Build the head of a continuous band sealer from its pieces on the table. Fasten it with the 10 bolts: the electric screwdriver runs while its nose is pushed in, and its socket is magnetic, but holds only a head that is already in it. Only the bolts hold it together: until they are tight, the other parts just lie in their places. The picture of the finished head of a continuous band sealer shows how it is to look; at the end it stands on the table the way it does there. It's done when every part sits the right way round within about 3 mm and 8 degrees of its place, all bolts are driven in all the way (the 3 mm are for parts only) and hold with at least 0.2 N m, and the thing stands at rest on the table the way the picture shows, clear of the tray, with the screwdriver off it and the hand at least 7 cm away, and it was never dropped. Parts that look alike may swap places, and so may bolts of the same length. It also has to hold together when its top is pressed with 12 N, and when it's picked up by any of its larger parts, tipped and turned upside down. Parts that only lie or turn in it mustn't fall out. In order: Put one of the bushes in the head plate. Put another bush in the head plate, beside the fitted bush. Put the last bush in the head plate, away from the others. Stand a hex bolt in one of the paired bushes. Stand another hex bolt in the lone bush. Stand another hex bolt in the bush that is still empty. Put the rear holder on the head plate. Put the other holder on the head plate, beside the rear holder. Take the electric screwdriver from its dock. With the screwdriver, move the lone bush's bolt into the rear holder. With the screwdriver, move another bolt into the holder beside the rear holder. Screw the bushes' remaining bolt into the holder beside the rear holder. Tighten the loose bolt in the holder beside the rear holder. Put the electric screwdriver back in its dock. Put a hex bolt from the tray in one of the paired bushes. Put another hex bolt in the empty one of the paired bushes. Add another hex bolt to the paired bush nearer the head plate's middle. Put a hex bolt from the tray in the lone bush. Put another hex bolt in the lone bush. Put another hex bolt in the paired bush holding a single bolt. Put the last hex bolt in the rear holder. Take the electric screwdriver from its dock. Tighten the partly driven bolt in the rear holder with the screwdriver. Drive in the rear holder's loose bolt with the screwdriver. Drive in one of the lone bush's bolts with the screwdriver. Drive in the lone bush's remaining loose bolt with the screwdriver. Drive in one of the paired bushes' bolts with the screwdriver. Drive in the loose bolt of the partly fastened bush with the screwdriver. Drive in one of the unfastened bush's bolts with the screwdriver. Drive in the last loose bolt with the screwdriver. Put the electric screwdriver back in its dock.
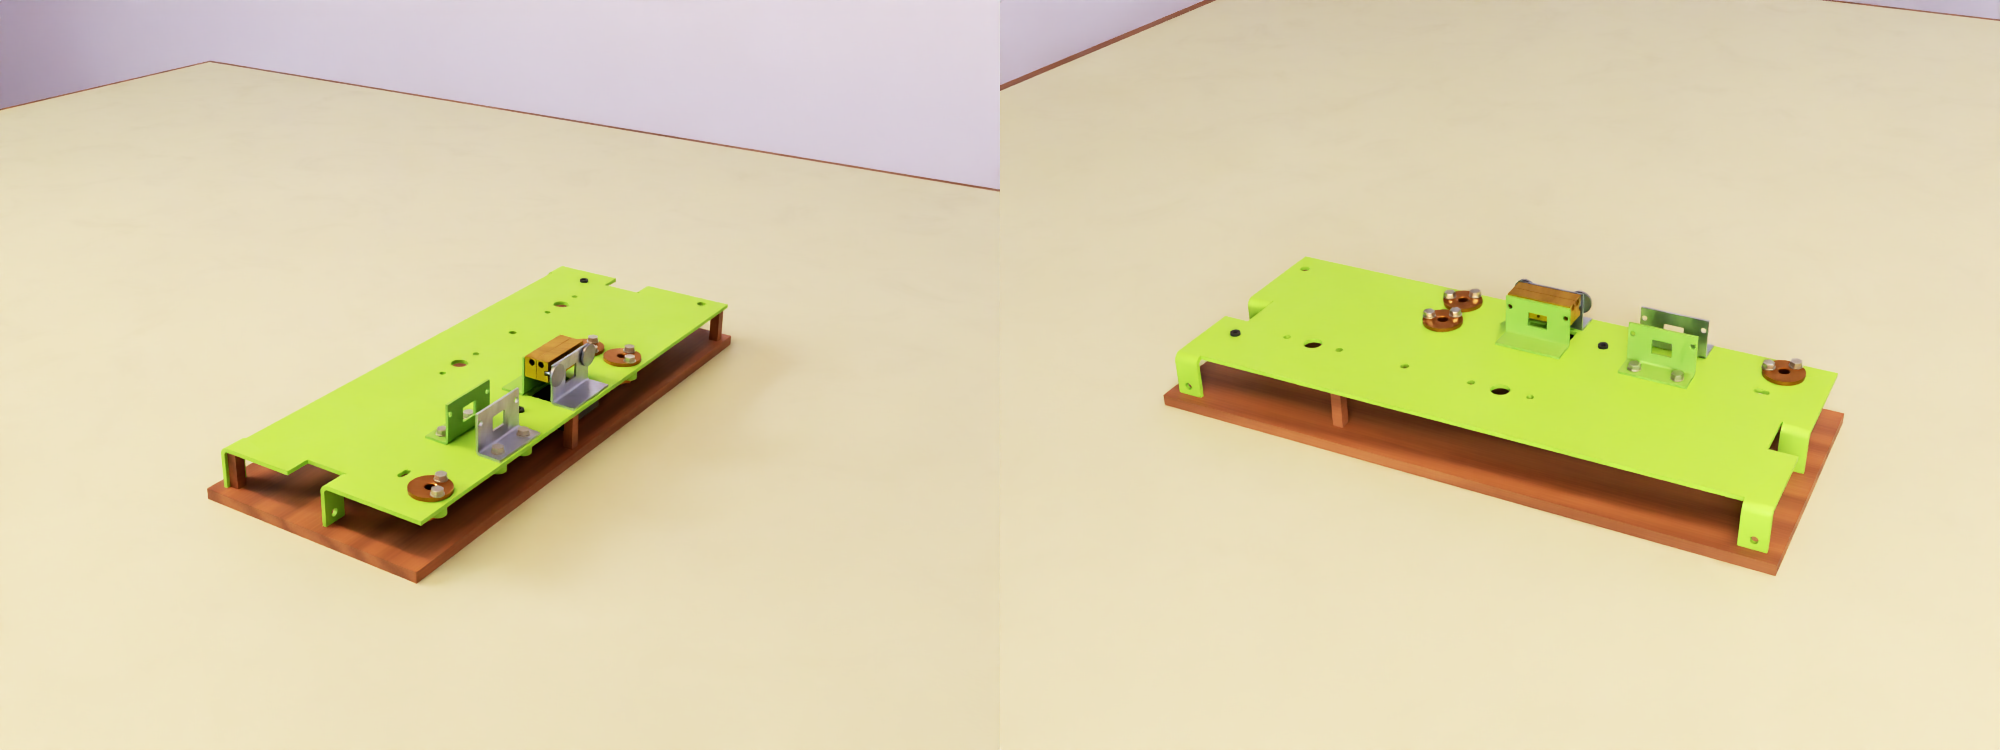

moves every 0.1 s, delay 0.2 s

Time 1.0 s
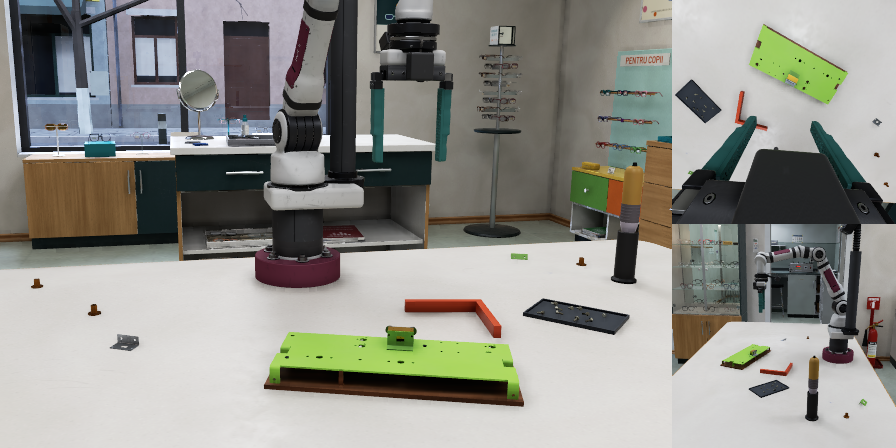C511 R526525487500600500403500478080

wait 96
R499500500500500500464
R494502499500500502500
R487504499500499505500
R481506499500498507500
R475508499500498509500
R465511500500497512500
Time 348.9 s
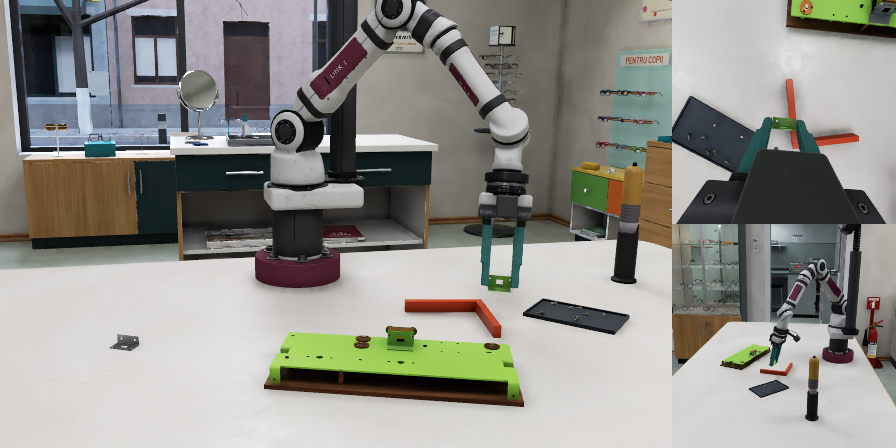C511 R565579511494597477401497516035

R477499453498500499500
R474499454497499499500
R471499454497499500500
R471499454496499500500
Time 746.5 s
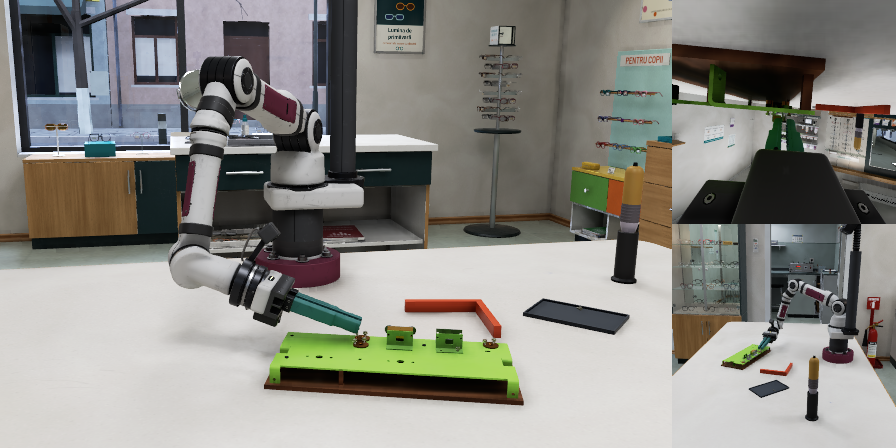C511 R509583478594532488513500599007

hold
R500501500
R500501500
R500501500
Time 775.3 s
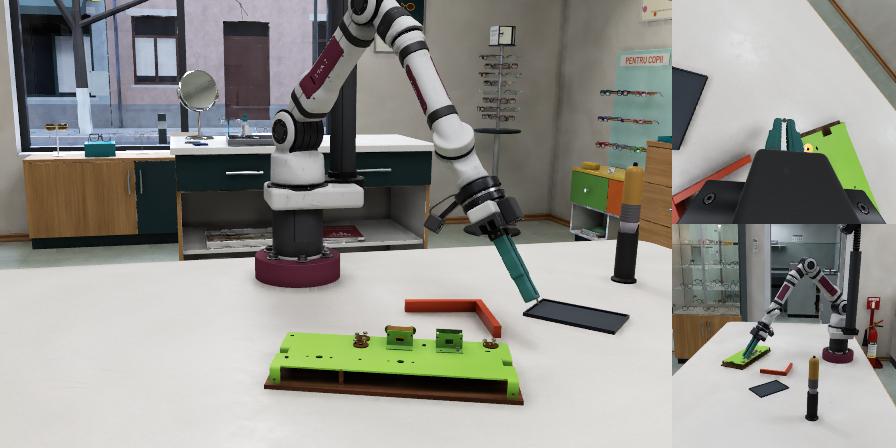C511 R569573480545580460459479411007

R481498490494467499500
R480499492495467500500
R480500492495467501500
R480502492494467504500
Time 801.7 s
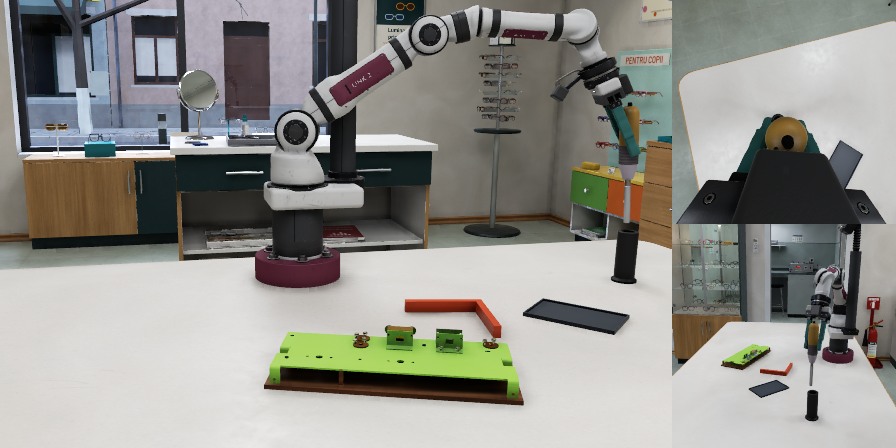C511 R639529572544590494484501401036

R471502452500509503500
R471503453500510503500
R472504453500510504500
R471504454500510503500
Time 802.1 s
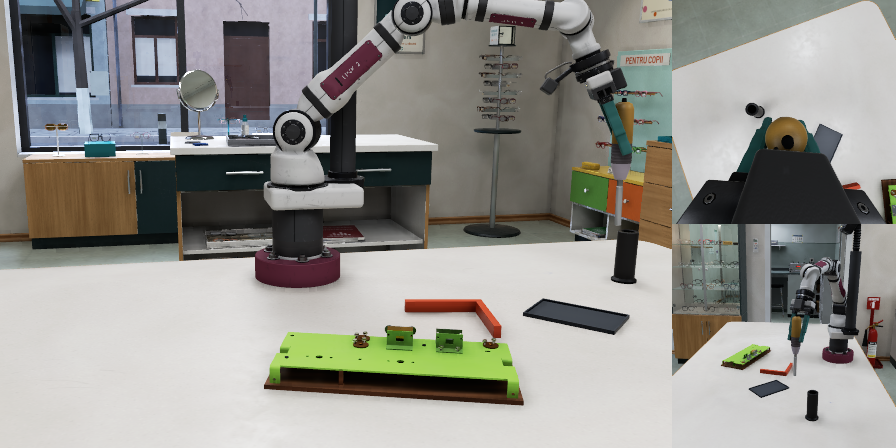C511 R628529553540591489472501404036

R468503454500511502500
R465504455500511502500
R463505456500511502500
R463505457500511502500
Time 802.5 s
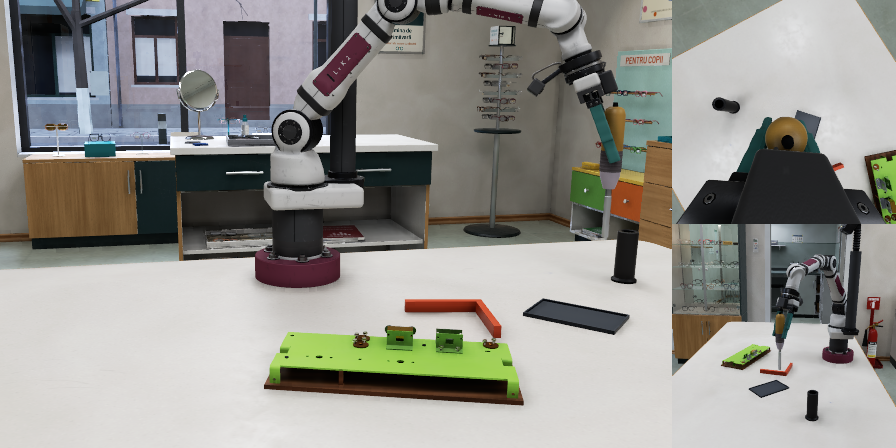C511 R617530536536592485460501409036

R465505457499511502500
R465506459500511502500
R463507461500512501500
R462507461500512501500
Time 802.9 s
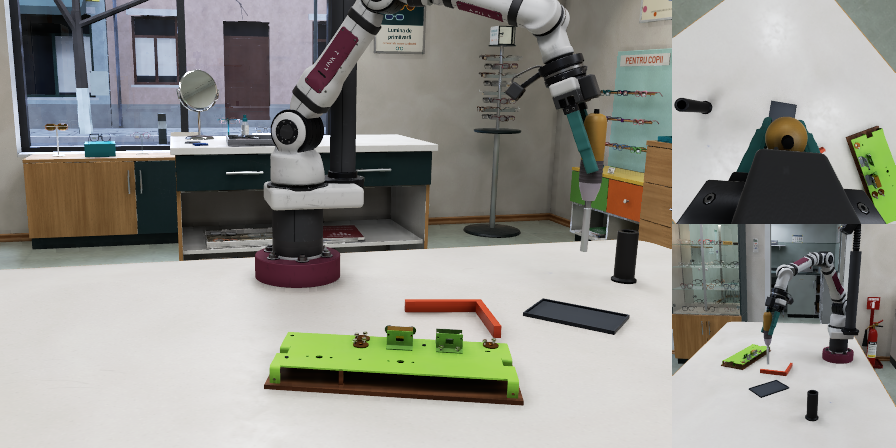C511 R601533517531593480445500417036

R463507460500512501500
R463507461500512501500
R463507462499512501500
R461508463499512501500
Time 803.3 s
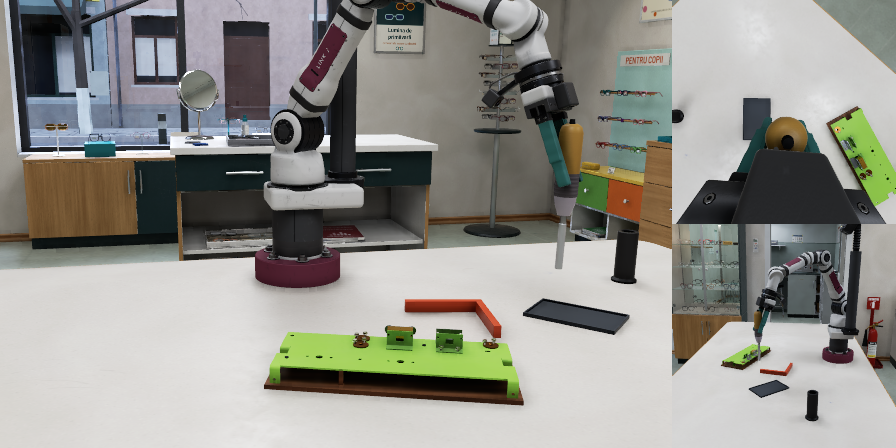C511 R585536501527593475432500427036

R459509463499512500500
R458509464499512500500
R457508464500513500500
R457507466500513500500
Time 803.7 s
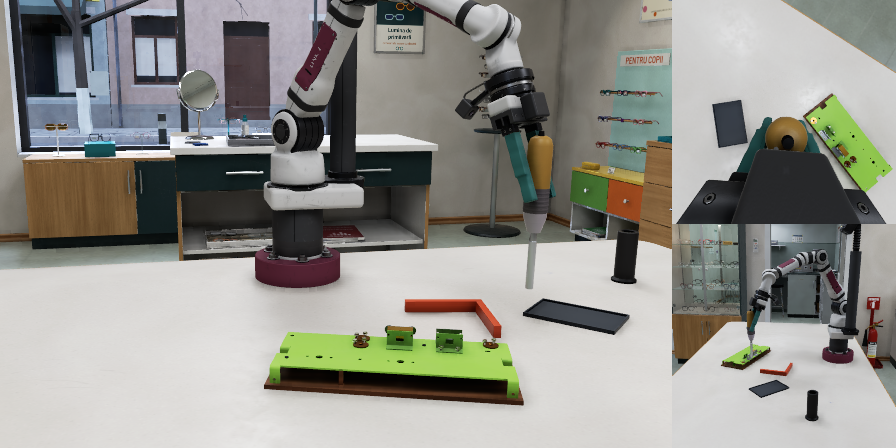C511 R571539488524593471422500437036

R457507468499512500500
R464507473499510501500
R472506477499508501500
R479506483499506500500
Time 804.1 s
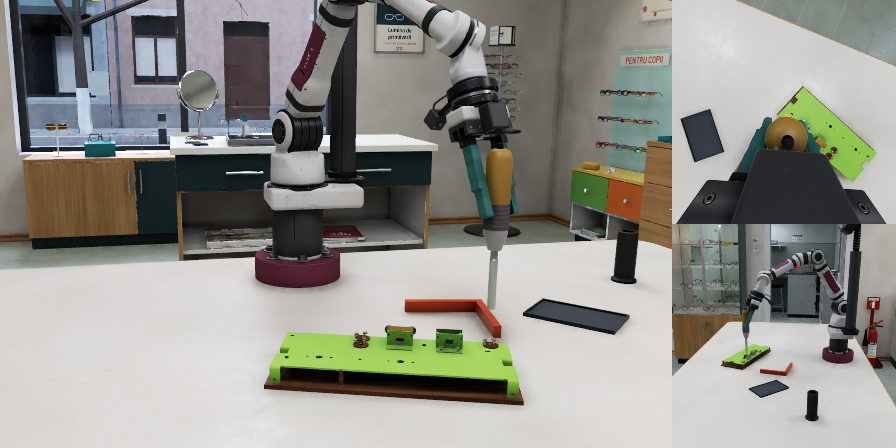C511 R552543473518593467412501453036

R484505489500505500500
R488504493500504500500
R491503495
R494502496500502500500
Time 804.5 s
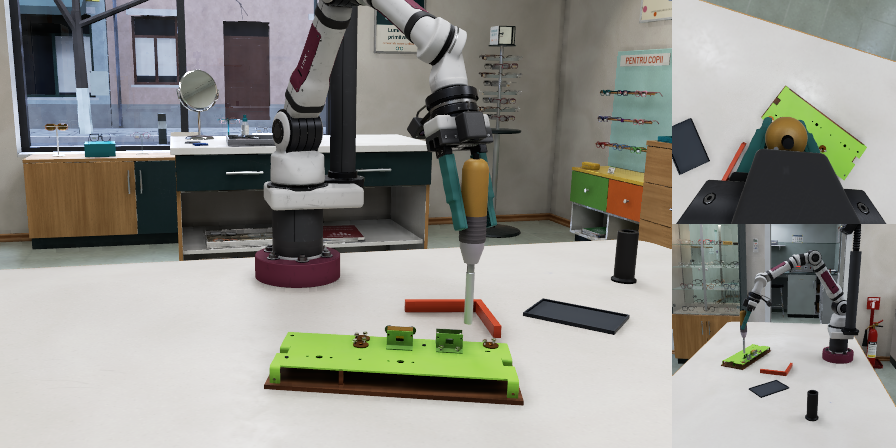C511 R546545468516592466409500459036

R496502497
R497501498
R497500499
R498500499499501500500
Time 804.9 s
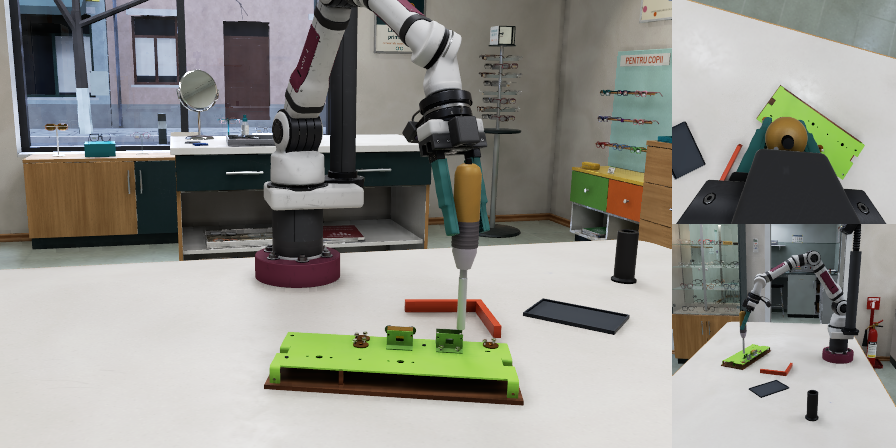C511 R543546466515592465408500461036

R499500499
R499500499
hold
hold
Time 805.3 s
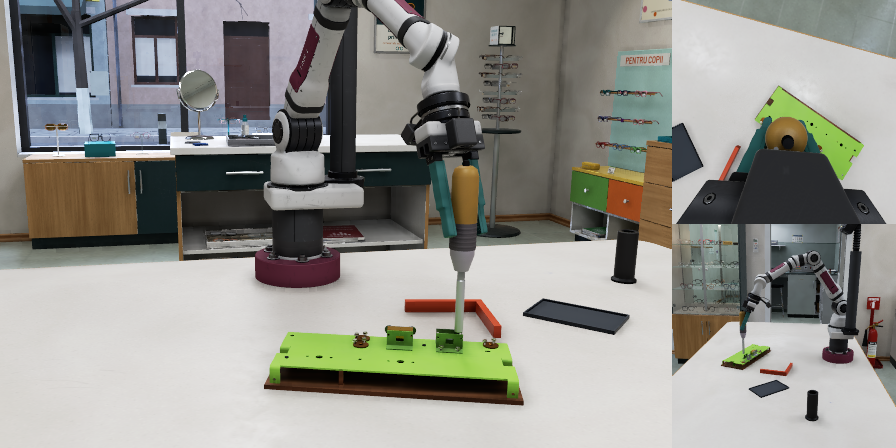C511 R543547466515592464408500462036

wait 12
R501500499
R501502499
R501503500
R500503501
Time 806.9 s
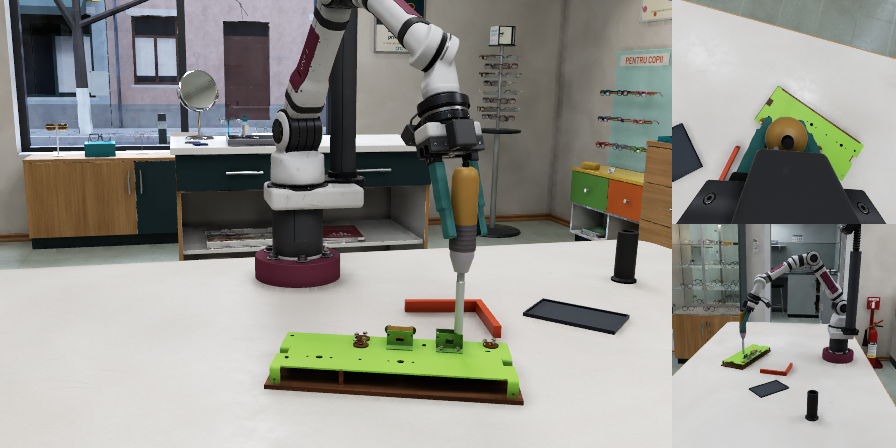C511 R543547466515592464408500462036

R500504501
R499505500
R499505500
R499504500
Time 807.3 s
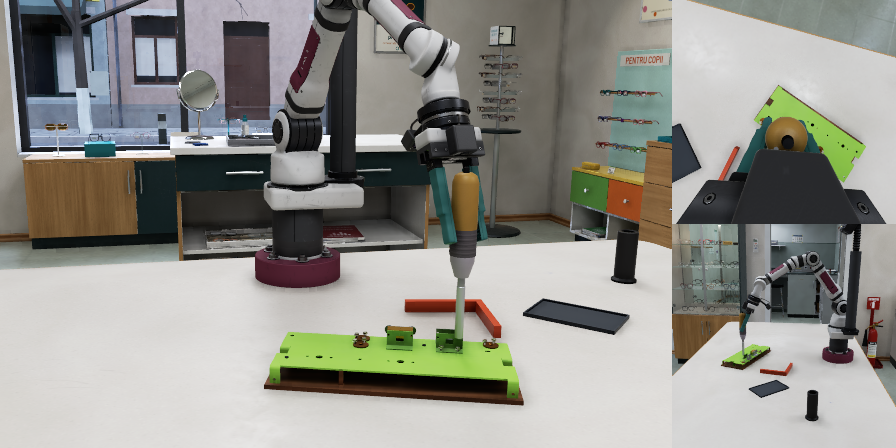C511 R543549466515592464408500462036

R500503500
R500502500
R500501500
R500500500
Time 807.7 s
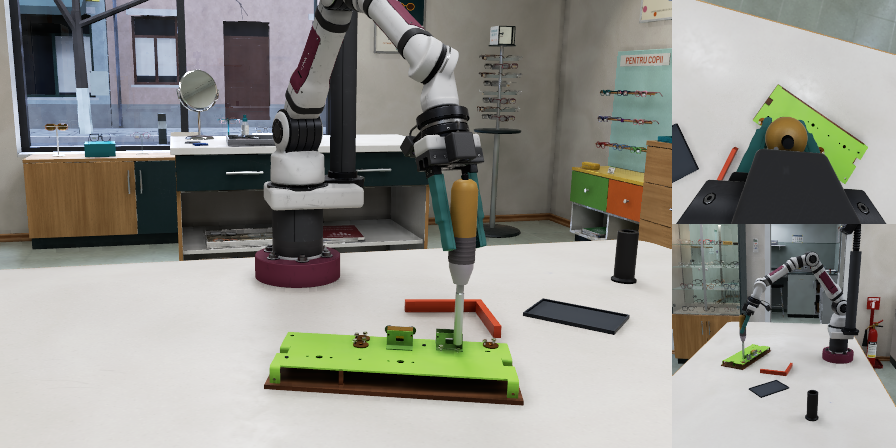C511 R543551466515592464408500462036

hold
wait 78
R499499499
R497498498
R495498497
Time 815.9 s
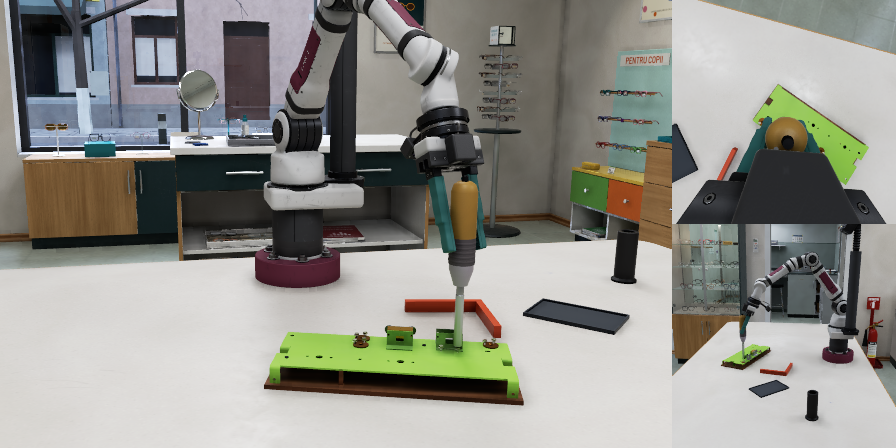C511 R543552465515592464408500462036

R494498497
R494500498
R496501499
R498501500
